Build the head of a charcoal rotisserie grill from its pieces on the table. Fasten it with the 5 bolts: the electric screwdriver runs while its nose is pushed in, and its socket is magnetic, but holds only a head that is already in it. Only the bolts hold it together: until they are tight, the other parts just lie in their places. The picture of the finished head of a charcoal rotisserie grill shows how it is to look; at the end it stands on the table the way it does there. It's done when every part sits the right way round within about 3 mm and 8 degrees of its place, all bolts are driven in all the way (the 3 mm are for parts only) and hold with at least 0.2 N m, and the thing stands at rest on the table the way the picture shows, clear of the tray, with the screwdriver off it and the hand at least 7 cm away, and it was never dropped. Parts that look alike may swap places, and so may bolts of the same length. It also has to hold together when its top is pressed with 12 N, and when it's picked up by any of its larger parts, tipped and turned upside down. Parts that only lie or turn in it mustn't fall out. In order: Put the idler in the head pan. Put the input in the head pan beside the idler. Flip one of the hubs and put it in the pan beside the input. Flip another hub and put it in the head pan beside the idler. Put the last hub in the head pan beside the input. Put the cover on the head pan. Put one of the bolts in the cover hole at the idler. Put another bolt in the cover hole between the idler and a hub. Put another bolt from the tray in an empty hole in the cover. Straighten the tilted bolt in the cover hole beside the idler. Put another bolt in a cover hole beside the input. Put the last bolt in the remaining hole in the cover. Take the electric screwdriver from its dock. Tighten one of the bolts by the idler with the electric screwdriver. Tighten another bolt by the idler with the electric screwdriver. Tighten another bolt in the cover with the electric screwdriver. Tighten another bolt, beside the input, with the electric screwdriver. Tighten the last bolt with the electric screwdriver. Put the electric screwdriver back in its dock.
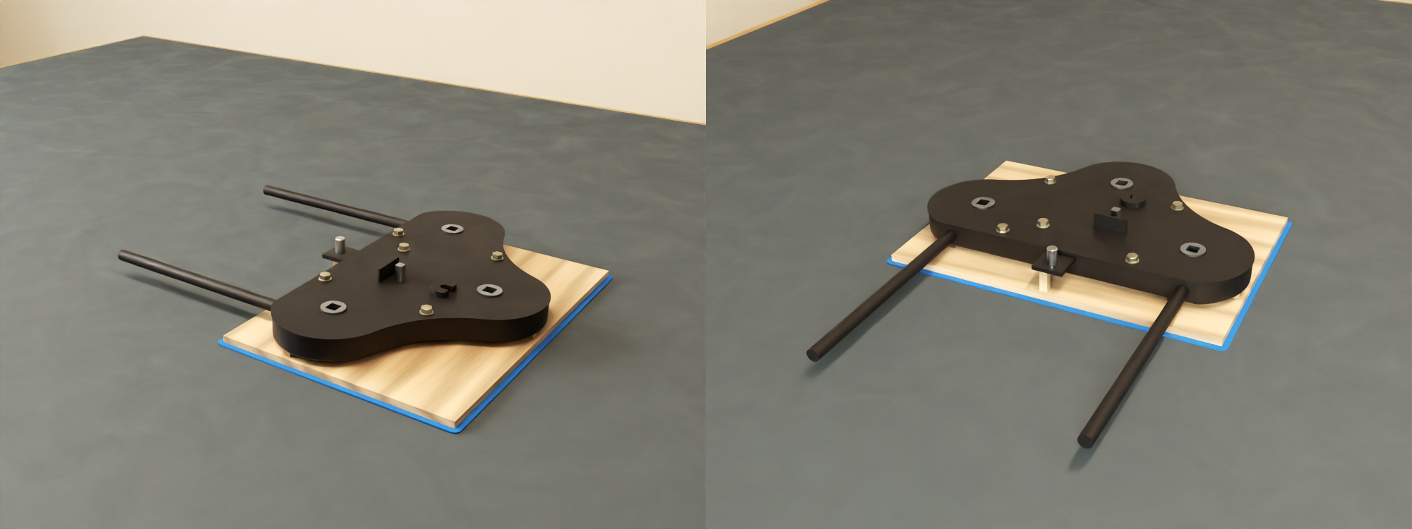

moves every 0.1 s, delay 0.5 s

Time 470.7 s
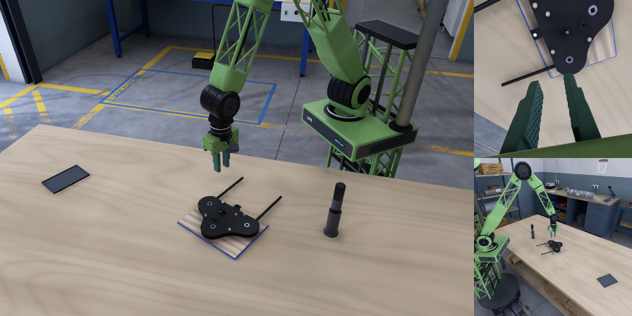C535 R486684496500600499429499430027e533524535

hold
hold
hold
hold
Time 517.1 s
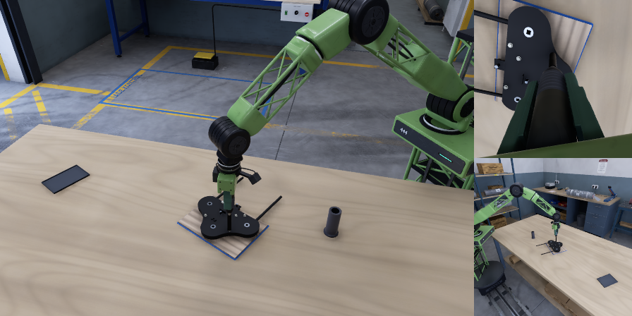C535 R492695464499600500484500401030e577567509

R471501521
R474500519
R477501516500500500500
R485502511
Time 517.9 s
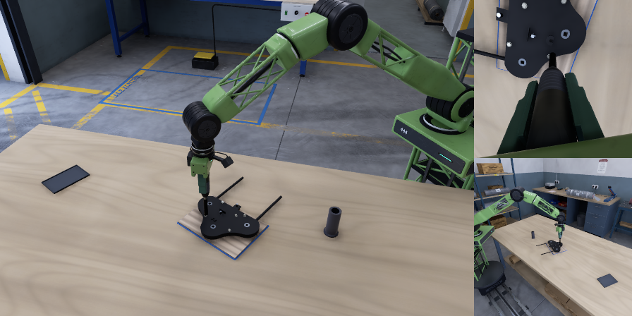C535 R471692479499600500484499401030e568574518

hold
hold
hold
hold
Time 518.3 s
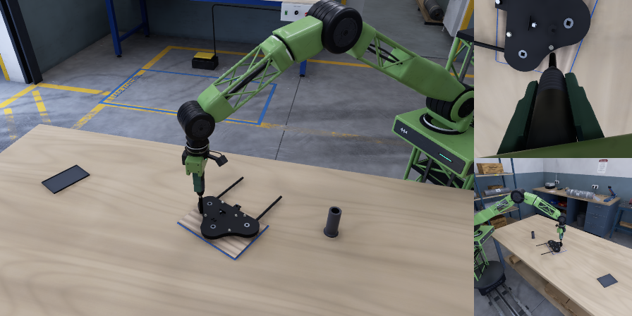C535 R468693481499600500484500401030e565577520

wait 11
R501499499
R503499499
R505499499
R507499499
R507500499
R506499499
R504499499501500499500
hold
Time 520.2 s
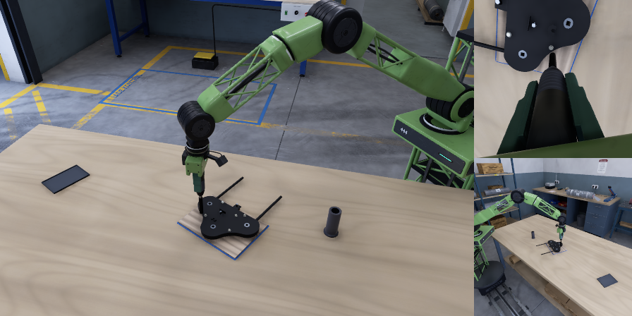C535 R469693481499600500484499401030e565577519

hold
hold
hold
hold
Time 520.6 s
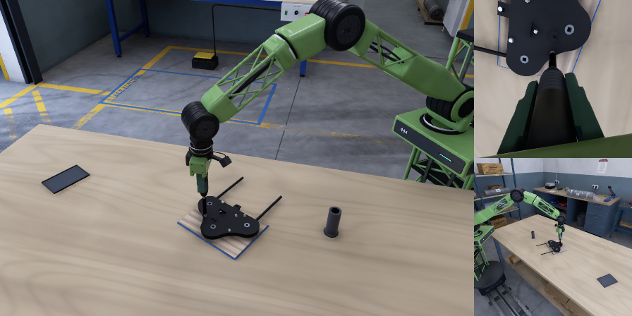C535 R472693480499600500484500401030e567575519

hold
R500502500
R499505500
R499506500
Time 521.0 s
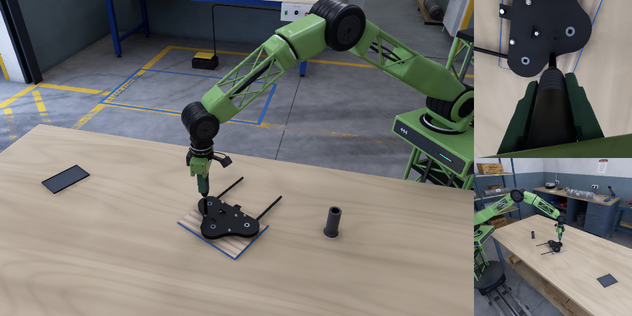C535 R472693480499600501484500401030e567575519

R500506500
R501507500
R500507500
hold
R500506501
R501506500
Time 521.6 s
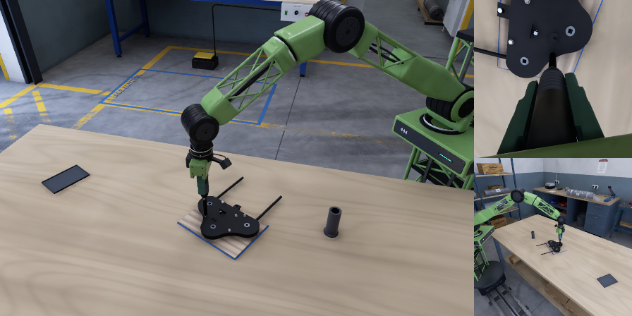C535 R472695480499600501484500401030e566576518

R501507500500500500500
hold
hold
R500505500
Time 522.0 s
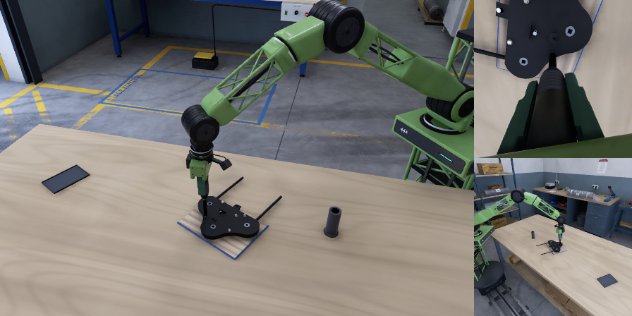C535 R472695480499600501484500401030e566576518

R500506500
R500507500
R500507500
hold
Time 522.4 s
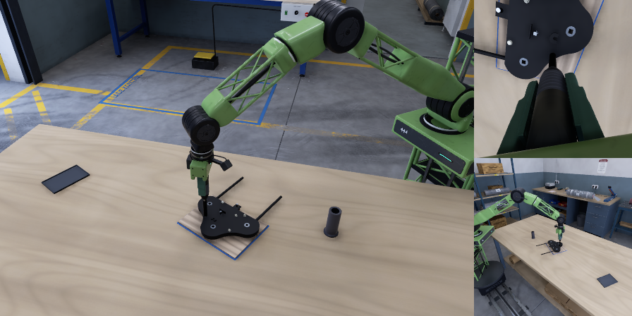C535 R472696480499600500484500401030e566576518

R500507500
hold
R501507500
R501508500
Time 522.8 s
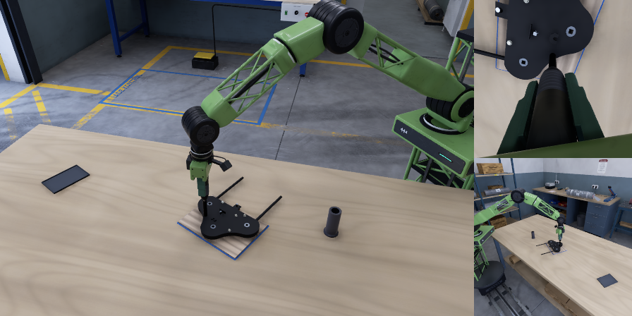C535 R472697480499600500484500401030e565577518

hold
hold
hold
hold
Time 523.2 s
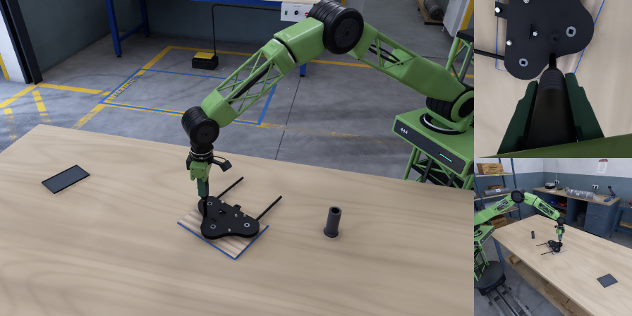C535 R472697480499600500484500401030e565577518

R500508500
hold
hold
hold
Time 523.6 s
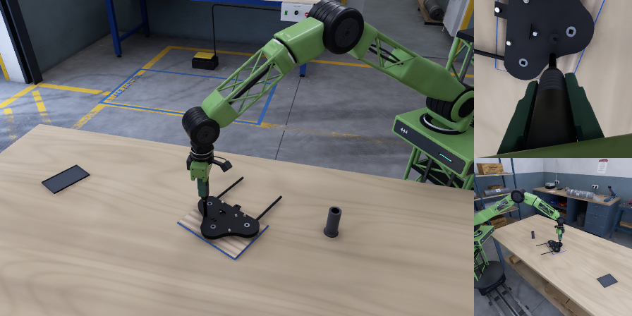C535 R472697480499600500484500401030e565577518

hold
hold
hold
hold
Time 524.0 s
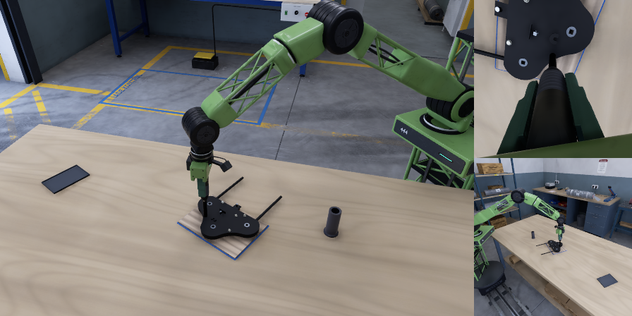C535 R472697480499600500485500401030e565577518

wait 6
R500507500
R500505500
R501503500
R501500500
R500498500
R500496500
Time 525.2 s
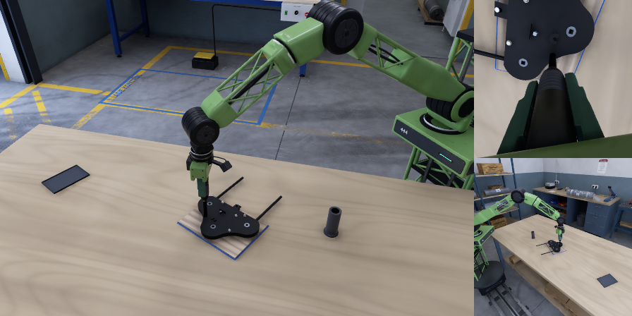C535 R472697480499600500484500401030e565577518

R501492501
R503488505
R507488511
R512494519
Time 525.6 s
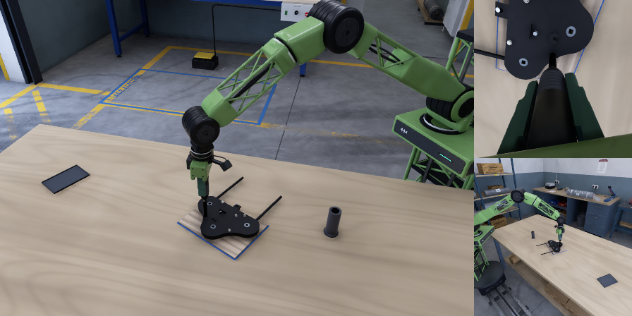C535 R472696480499600500484500401030e566577518

R517497527
R517498529499500500500
R515500526
R511501519
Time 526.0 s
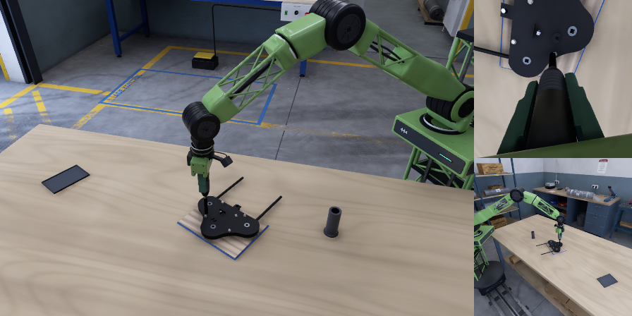C535 R473693482499600500484500401030e567574519

R507502510
R503501505
R501500502
hold
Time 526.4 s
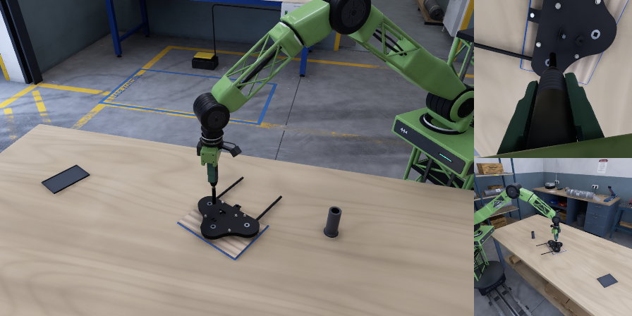C535 R480692495499600499484499401030e571564527

hold
hold
hold
hold
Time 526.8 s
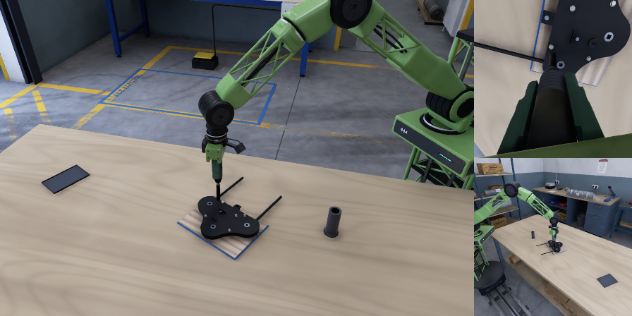C535 R482693497499600499484499401030e571562529

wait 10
R502499499
R504499498
R507499498
R507499498
R506499499
R504499499
hold
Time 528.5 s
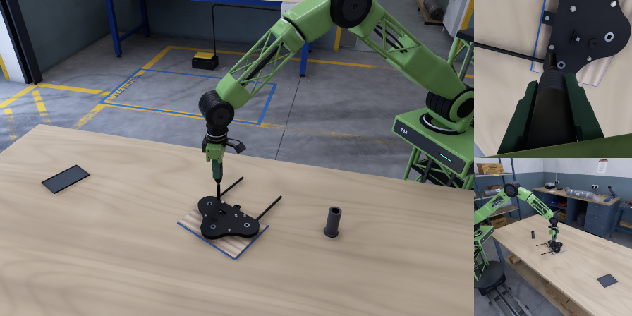C535 R483693497499600499484499401030e572562529

hold
hold
hold
hold
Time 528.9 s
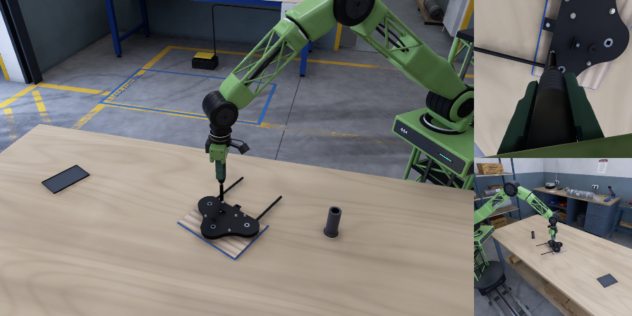C535 R485693497499600499484499401030e573560528

hold
R501502501
R501505501
R500506500
R500506500
R500507500
hold
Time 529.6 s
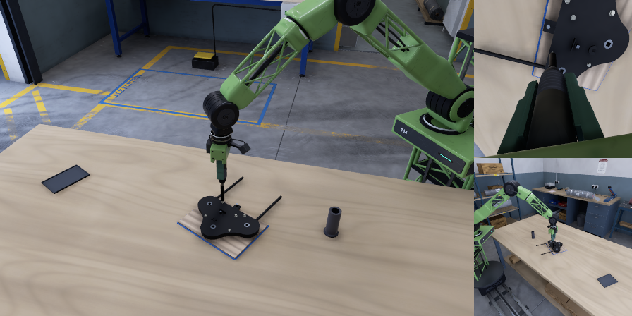C535 R486693496499600499484499401030e573560528

hold
R500505501
hold
R501506501
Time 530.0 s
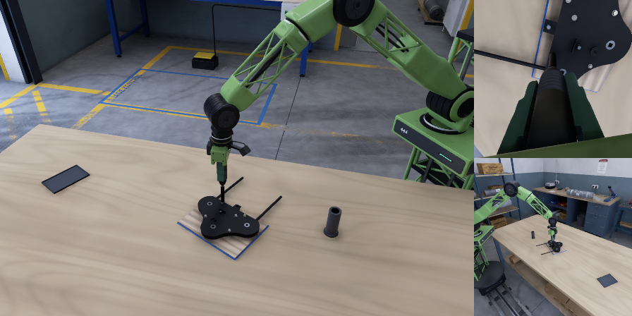C535 R486695497498600499484499401030e573561528

hold
R501504500
hold
R500505500
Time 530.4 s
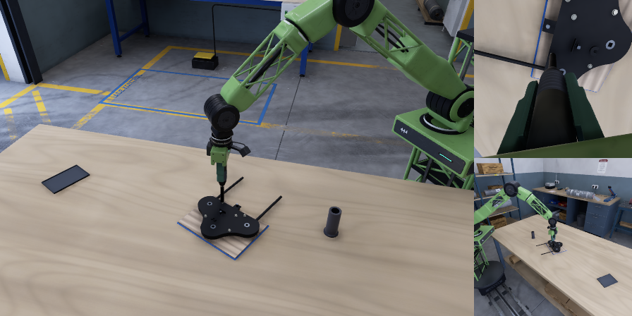C535 R486696497498600499484499401030e572561528

R500505500
R501506500
hold
R501506501
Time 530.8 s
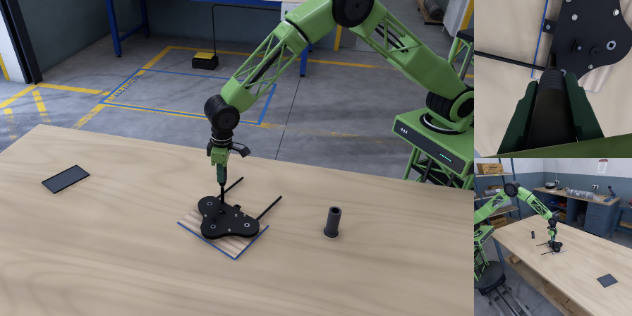C535 R486696497498600499484499401030e572562528

hold
R500506500
R500506500
hold
